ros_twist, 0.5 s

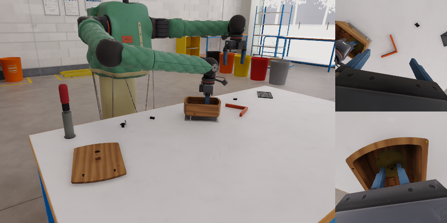R 679 159 64, 0 0 -100, 75 -66 0, 32. L 639 383 269, 1 0 -100, 17 98 0, 110. Camera 1578 -705 477, -78 53 -34, 56 83 1

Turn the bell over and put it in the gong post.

right_twist: {linear: {x: -0.015, y: -0.056, z: 0.139}, angular: {x: -0.03, y: -0.07, z: -0.39}}
right_gripper: {position: 0.048}
left_twist: {linear: {x: 0.000, y: 0.000, z: 0.000}, angular: {x: 0.00, y: 0.00, z: 0.00}}
left_gripper: {position: 0.110}
